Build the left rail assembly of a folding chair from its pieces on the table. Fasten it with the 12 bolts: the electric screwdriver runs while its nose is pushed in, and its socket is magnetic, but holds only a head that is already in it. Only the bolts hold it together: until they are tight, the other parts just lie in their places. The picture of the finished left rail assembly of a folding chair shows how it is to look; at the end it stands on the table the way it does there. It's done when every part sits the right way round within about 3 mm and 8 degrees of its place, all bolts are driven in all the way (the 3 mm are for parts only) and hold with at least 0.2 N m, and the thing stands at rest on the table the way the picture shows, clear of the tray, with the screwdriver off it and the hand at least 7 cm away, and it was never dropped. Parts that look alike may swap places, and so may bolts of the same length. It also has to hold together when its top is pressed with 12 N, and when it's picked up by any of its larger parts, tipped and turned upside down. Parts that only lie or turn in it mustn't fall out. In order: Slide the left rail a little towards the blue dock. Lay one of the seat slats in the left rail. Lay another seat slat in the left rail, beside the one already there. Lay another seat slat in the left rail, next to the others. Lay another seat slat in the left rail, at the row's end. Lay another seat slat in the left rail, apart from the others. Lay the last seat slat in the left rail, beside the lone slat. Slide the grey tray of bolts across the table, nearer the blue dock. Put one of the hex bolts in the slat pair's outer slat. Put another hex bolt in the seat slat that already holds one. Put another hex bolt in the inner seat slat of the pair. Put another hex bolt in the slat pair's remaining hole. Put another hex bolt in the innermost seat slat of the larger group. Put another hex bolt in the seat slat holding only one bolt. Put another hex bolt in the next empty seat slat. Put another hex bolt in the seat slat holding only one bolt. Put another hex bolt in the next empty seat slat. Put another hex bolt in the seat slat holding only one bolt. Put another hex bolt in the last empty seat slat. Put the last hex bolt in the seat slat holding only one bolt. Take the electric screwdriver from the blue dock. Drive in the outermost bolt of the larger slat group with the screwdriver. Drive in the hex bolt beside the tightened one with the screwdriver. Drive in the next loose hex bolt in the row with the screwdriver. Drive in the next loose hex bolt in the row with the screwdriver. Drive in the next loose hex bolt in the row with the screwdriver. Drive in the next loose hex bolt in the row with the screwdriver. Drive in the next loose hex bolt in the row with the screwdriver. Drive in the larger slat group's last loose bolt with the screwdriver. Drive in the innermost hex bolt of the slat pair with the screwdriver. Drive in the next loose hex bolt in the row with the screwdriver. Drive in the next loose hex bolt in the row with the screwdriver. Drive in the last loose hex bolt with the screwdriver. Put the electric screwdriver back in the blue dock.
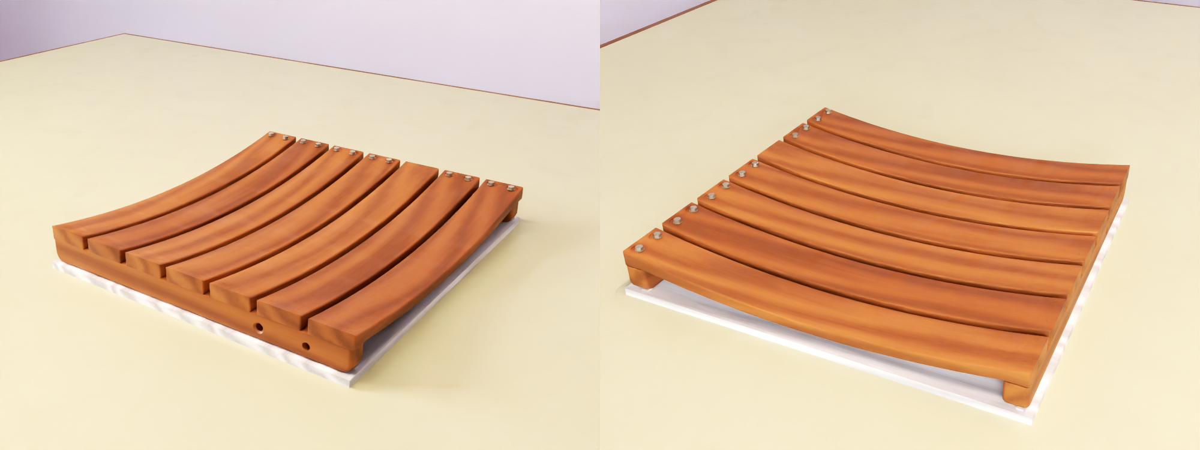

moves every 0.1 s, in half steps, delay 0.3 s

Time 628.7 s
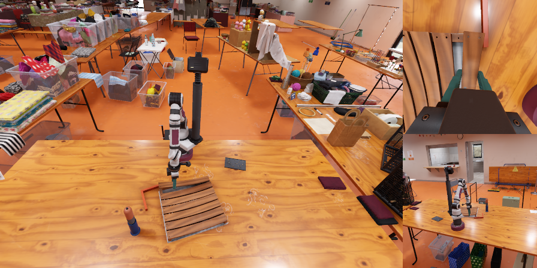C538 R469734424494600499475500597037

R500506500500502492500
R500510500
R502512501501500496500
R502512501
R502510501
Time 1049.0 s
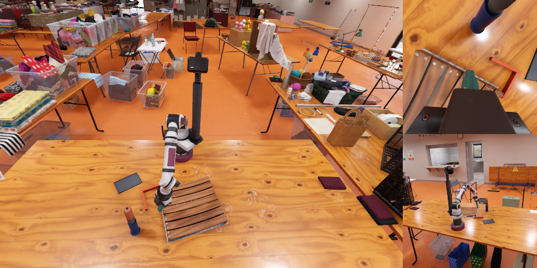C538 R457725378481598503435485575000

R496514505497522489500
R499514502500510494500
R499510502499504498500
R500506500
hold
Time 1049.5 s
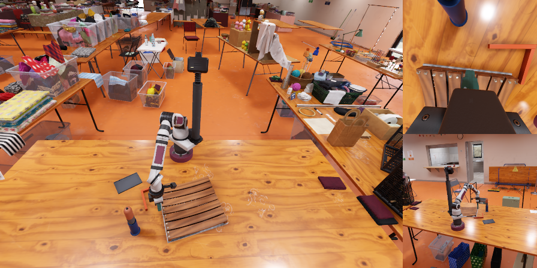C538 R456727380499600501467499594000

R500500500
hold
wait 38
R500506500
R500516500
R500528500
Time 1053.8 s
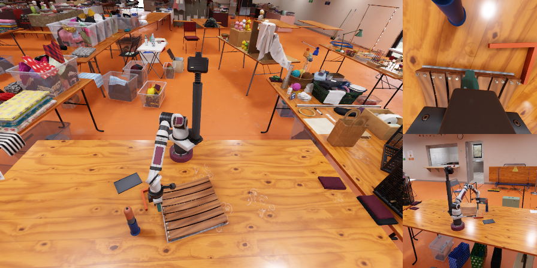C538 R456729380500600500468500595000

R500536500
R501532502
R504522501
R506512502
R506504502
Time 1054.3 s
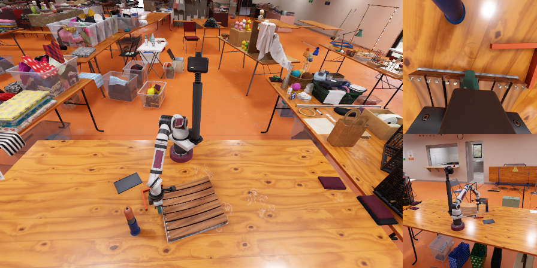C538 R456735381500600500468500595000

R506500502
hold
R504500501
R502500501
hold
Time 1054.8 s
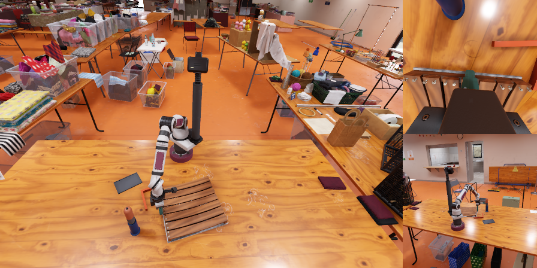C538 R457737381500600500468500595000

hold
hold
hold
hold
hold
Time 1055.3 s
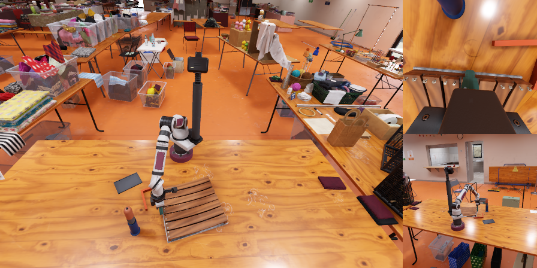C538 R458737381500600500468500595000

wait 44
R498498499
R494492498
R492482498
R489468496499498502540
R484450491496492505540
R479434487494486506540
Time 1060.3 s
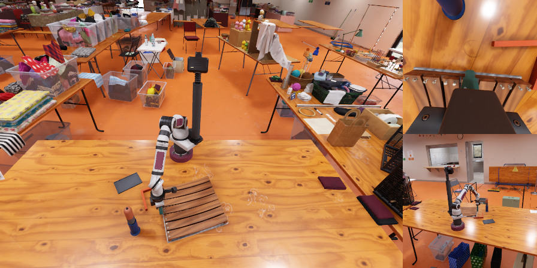C538 R457736381501600500468500595000

R473422485490478512540
R468416482487472515538
R463412478483466520500
R460408475483464522500
R458406474484464524500
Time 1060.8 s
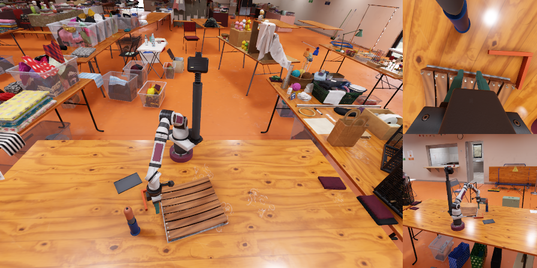C538 R452722379496600495459503591038

R456412472485466527500
R456430472486470525500
R462450474490476520500
R472470477493482515500
R479488481495490509500
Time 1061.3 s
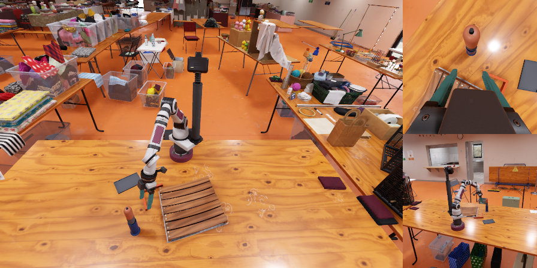C538 R440697372479595475430504571062

R486502485496496505500
R490508491
hold
hold
hold
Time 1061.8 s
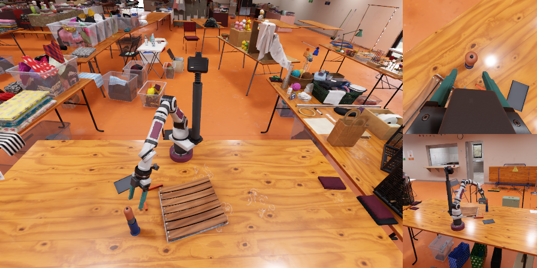C538 R434692367474591468422500562062

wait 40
R497506495
R492512491
R488522486
R484530478
R480536475
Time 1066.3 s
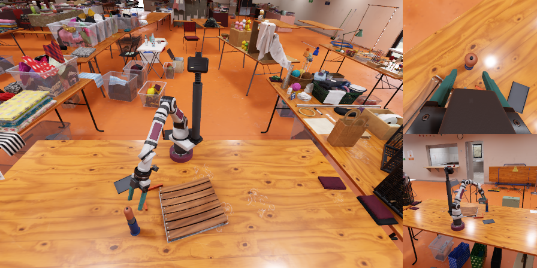C538 R434693366474591467422500562062

R478538475
R478536475
R482532478
R486522483
R493514489
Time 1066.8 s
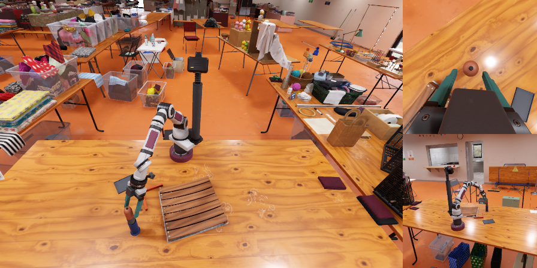C538 R429701361474591468422500563062

hold
R498502499
hold
R500500500500500500460
R500500500500500500460
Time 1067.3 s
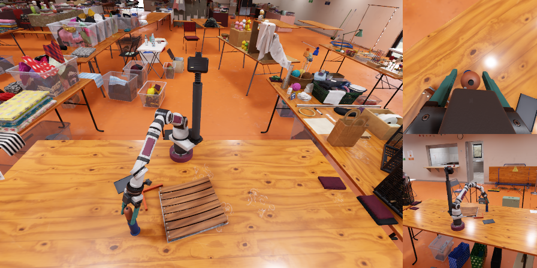C538 R426706357474591467422500563062

R500500500500500500460
R500500500500500500460
R500500500500500500460
R500500500500500500466
hold
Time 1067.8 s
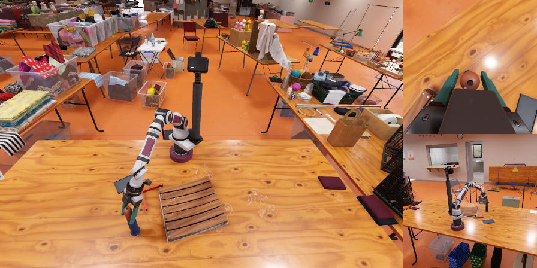C538 R426706357474591467422500563046

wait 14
R500496500
R500488500
R500472500
R499456502
R499438502
R498420499
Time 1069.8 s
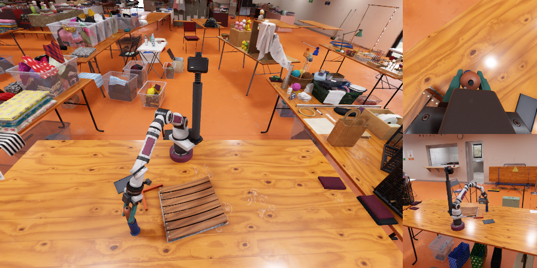C538 R426705357474591467422500563034

R502412499500498500500
R509412497
R527428494500496500500
R547450489500494500500
R567478485500490500500
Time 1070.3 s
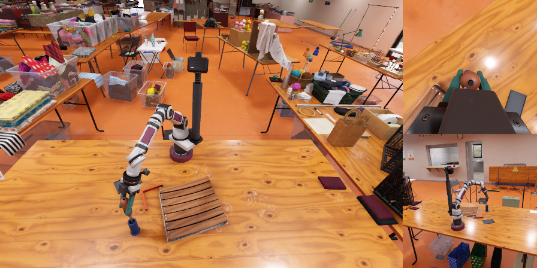C538 R427687357474591467421500562034

R589502481500488500500
R603518479500486500500
R605522478500484500500
R601526479499486498500
R591532482499488498500
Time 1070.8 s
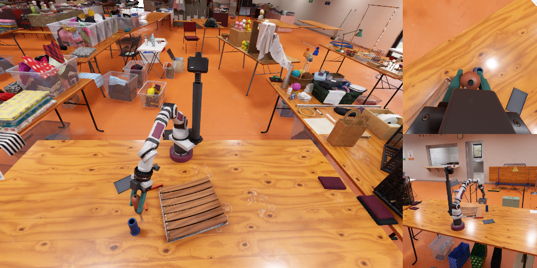C538 R443679353476591466417500556034

R573538487501490498500
R551540491500492500500
R531536495500494500500
R513534498
R502524499
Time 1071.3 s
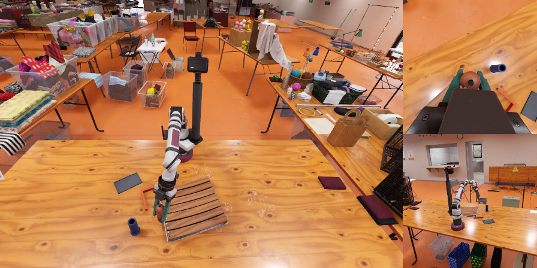C538 R466688349480591463411500546034

R500514500
R499506502
hold
hold
hold
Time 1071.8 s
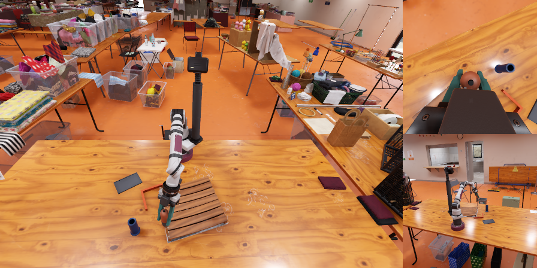C538 R469695348481591463411500545034

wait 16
R501500498
R501506498
R501512498
R500516500
R500514500
R500508500
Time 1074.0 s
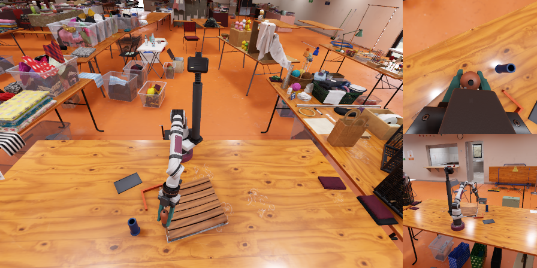C538 R469696348481591463411500545034

R499506502
hold
hold
R500502500
hold
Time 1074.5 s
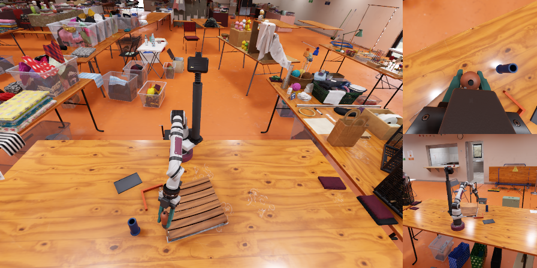C538 R469698348481591463411500545034

R500502500
hold
hold
hold
hold
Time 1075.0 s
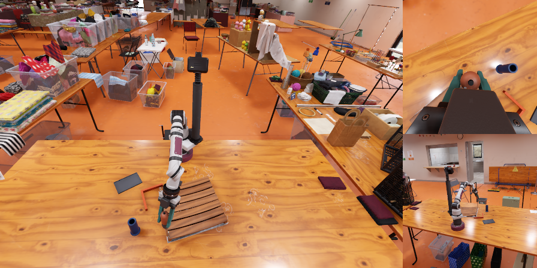C538 R469698348481591463411500545034

hold
hold
hold
hold
R499500502
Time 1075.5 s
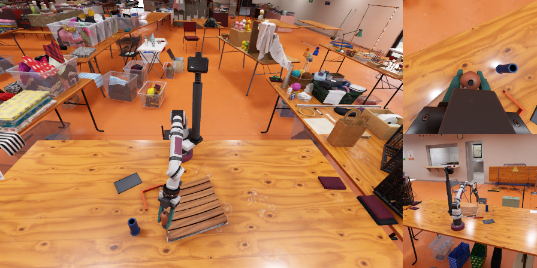C538 R469698348481591463411500545034

hold
R500498500
hold
hold
hold
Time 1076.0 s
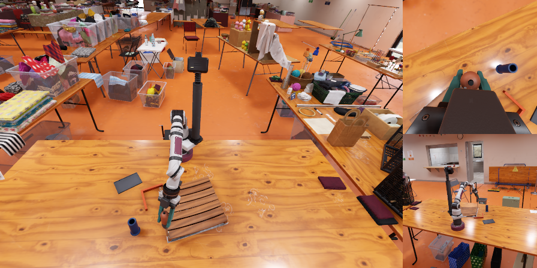C538 R469698348481591463411500545034

hold
hold
hold
hold
hold
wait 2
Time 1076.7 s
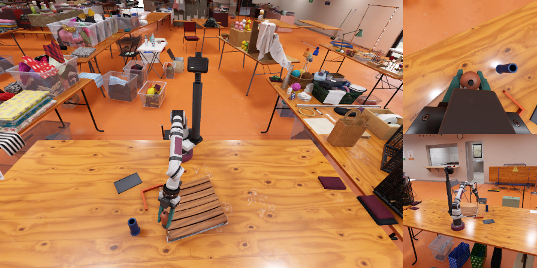C538 R469698348481591463411500545034

hold
hold
hold
hold
hold
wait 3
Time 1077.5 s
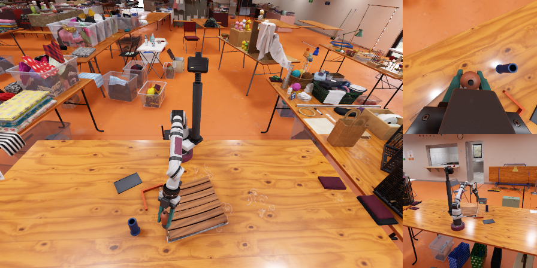C538 R469698348481591463411500545034

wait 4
R500496500
R500490500
R502486499
R509486497
R516488495
R514494494
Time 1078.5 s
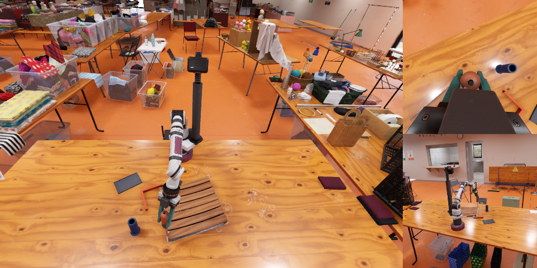C538 R469697348481591463411500545034

R510498495
hold
hold
hold
hold
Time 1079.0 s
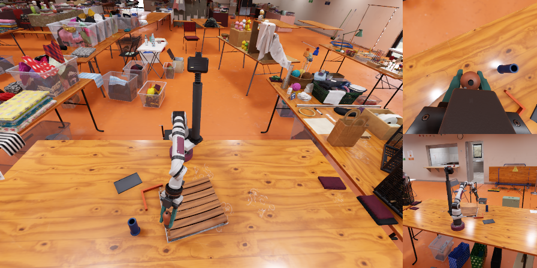C538 R472695346481591463411500545034

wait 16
R500500500
R500504500
R500506500
R500508500
R500510500
R500510500
hold
R502508501501500498500
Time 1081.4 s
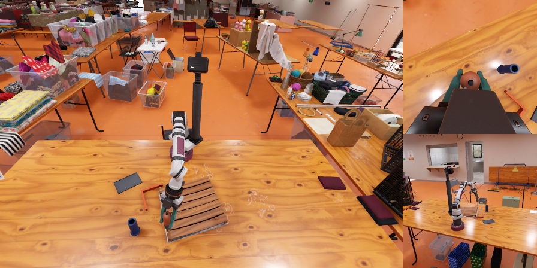C538 R472696346481591463411499545034

R501504502
R501500502
hold
R502502501
R502502501
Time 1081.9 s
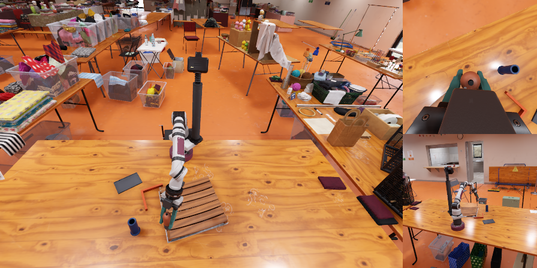C538 R471696346480590462411499545034

hold
hold
hold
R500506500
R500508500
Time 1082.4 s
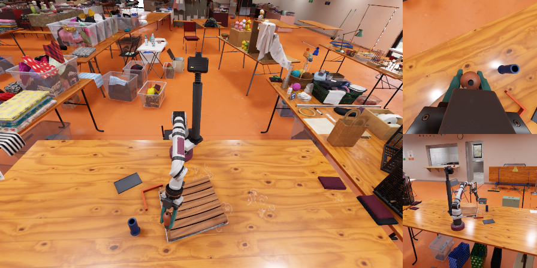C538 R472696346481591463411499545034

R499508502
R499510502
R499508502
hold
R500498500
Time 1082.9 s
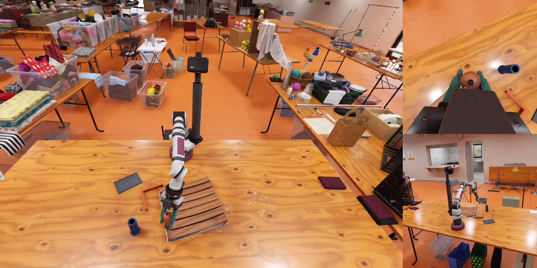C538 R472697346481591462411500545034

R500496500
hold
hold
hold
hold
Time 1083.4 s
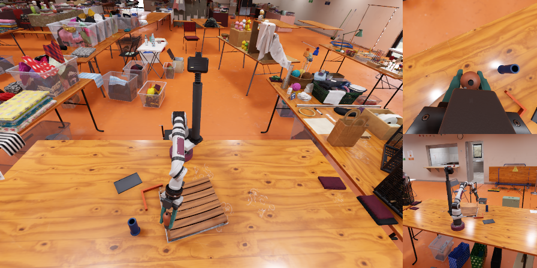C538 R471697346481591463411500545034

hold
hold
R502504501
R502506501
R502510501
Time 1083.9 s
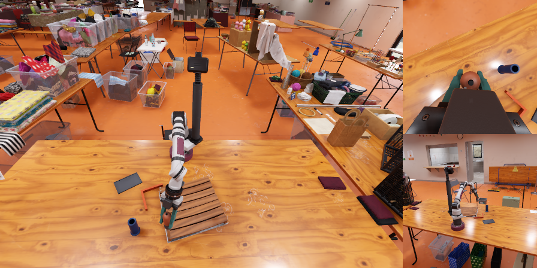C538 R471697346481591463411500545034

R500510500
hold
hold
R502506501
hold
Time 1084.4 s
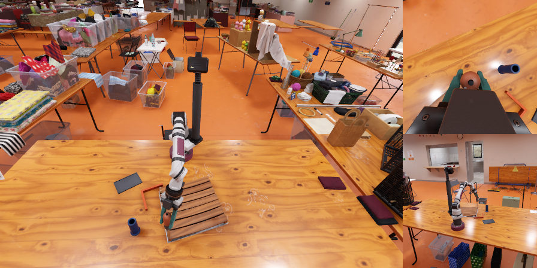C538 R471697346481591463411499545034

hold
hold
R500508500
hold
R501506502
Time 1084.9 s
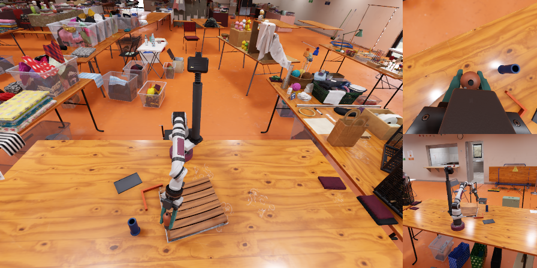C538 R472697346481591463411499545034

R501506502
R502508501
hold
hold
hold
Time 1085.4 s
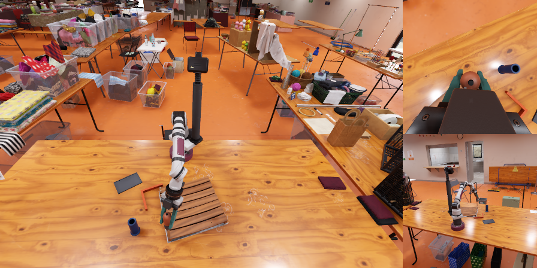C538 R471698346481591462411499545034

hold
hold
hold
hold
hold
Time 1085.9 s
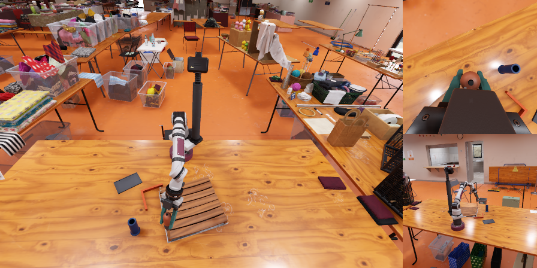C538 R472698346481591462411499545034

hold
hold
hold
hold
R502506501
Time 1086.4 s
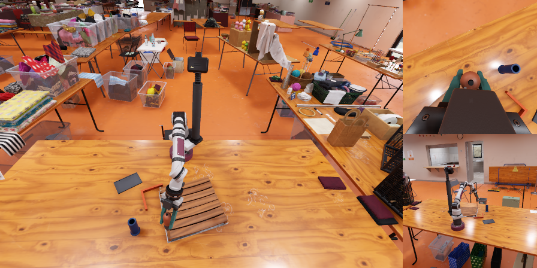C538 R472698346481591462411499545034

hold
hold
R502508501
hold
hold
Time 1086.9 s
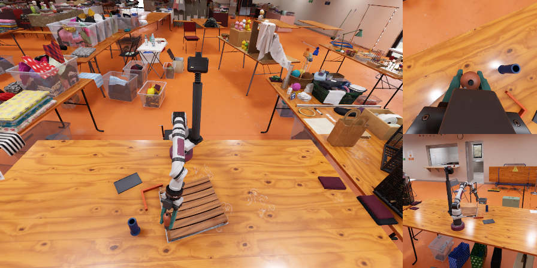C538 R472698346480591462411499545034

hold
hold
hold
hold
hold
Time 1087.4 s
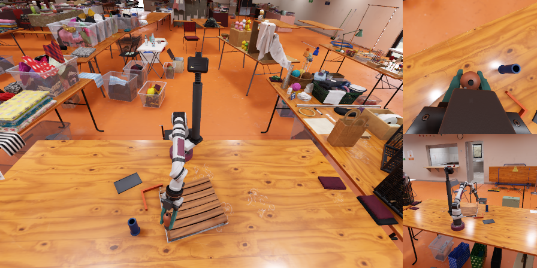C538 R472698346480591462411499545034

R500508500
hold
hold
hold
hold
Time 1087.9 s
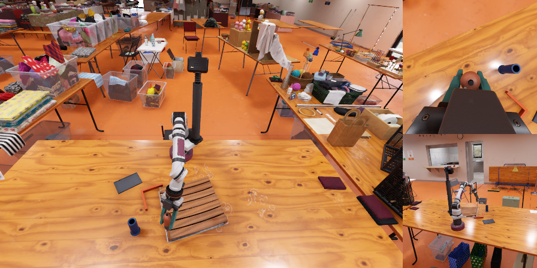C538 R472699346481591463411499545034

hold
R502506501
hold
R502508501
hold
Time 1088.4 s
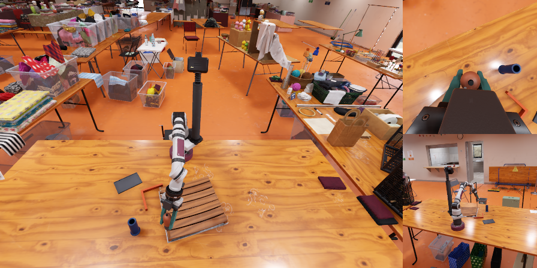C538 R471699346481591463411499545034

hold
hold
hold
R500508500
hold
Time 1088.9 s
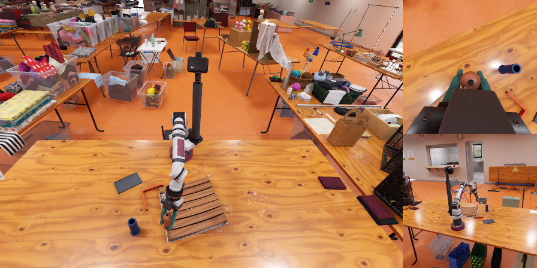C538 R472699346481591462410499544034

hold
R502508501
hold
R502508501
hold
